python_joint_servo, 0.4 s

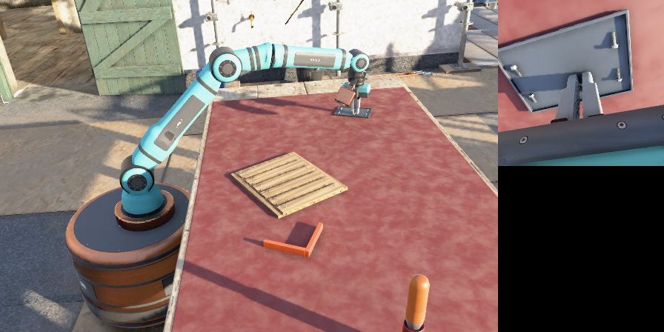R joints -11 41 60 0 79 126, 1014 188 15, 0 -1 -100, 91 -42 1, 6. Base. Camera 610 -1668 832, -4 87 -49, 100 0 -8
arm.servo_j([-0.195, 0.707, 1.048, -0.002, 1.384, 2.208])
arm.gripper.move(0.006)
base.move(0.000, 0.000, 0.000)

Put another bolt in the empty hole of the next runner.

arm.servo_j([-0.193, 0.701, 1.048, 0.002, 1.388, 2.205])
arm.gripper.move(0.000)
